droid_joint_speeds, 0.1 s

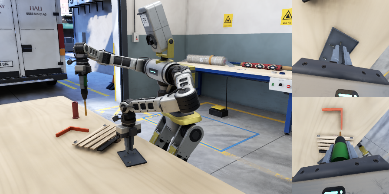R joints 101 24 -81 79 98 -105 87, 492 -100 1040, 0 0 -100, -50 -87 0, 37. L joints 71 66 -91 121 73 -78 163, 349 262 793, 0 0 -100, -96 -28 0, 10. Torso joints 359. Base. Camera 666 1271 1306, -36 -90 -24, -93 37 -1

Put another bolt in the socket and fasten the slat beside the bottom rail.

[0.00, 0.00, 0.00, 0.00, 0.00, 0.00, 0.00, 1.00, -0.08, -0.04, -0.03, -0.06, -0.08, 0.07, 0.00, 0.91, 0.000, 0.000, 0.000, 0.00]
